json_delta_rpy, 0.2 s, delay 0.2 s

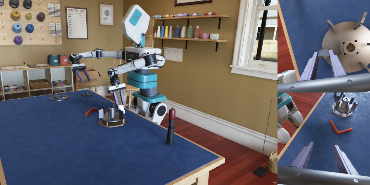R 470 -243 209, -18 68 -71, 97 26 0, 62. L 406 269 97, -11 28 -95, 98 -12 -15, 33. Base. Camera 1181 1606 622, -55 -79 -26, -83 56 3

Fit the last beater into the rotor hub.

{"left": {"position": {"x": -1.9, "y": 4.2, "z": 0.1}, "rotation": {"roll": -4.4, "pitch": -2.6, "yaw": 0.7}, "grip": 0.18}}
